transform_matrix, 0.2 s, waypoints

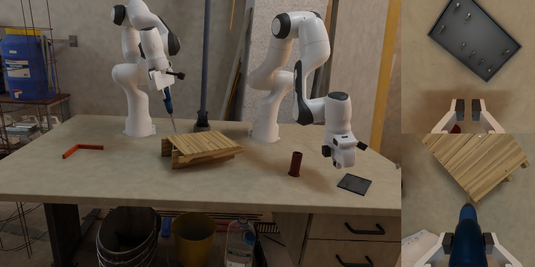R 334 -175 284, 5 27 -96, 97 -25 -2, 37. L 540 530 80, -1 21 -98, 100 -4 -2, 9. Camera 1473 -35 515, -94 2 -33, 0 100 5
right matrix: 0.251 0.967 0.048 0.334 0.928 -0.255 0.274 -0.175 0.277 -0.024 -0.961 0.284; gripper: 0.037
left matrix: 0.044 0.999 -0.007 0.540 0.977 -0.042 0.207 0.530 0.207 -0.016 -0.978 0.080; gripper: 0.009

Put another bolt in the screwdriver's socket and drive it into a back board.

right matrix: 0.251 0.967 0.047 0.334 0.928 -0.254 0.274 -0.175 0.277 -0.025 -0.961 0.285; gripper: 0.027
left matrix: 0.315 0.949 0.034 0.541 0.941 -0.316 0.124 0.554 0.128 -0.007 -0.992 0.068; gripper: 0.010
